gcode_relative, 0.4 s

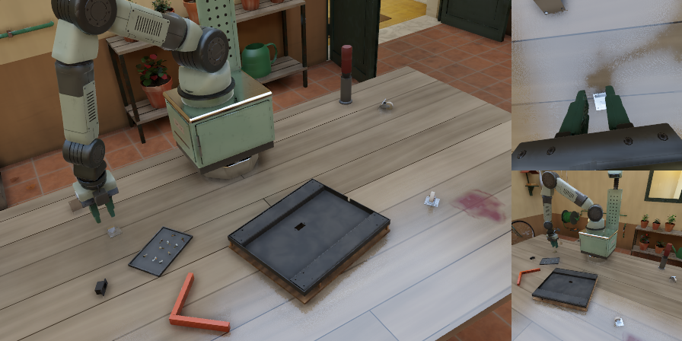R 97 -408 53, -17 -2 -99, -8 100 0, 28. Camera 1191 -469 869, -73 35 -58, 48 87 -9

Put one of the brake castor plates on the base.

G91 G1 X9.8 Y3.6 Z-21.0 A0.0 B0.5 C0.5 S28.0
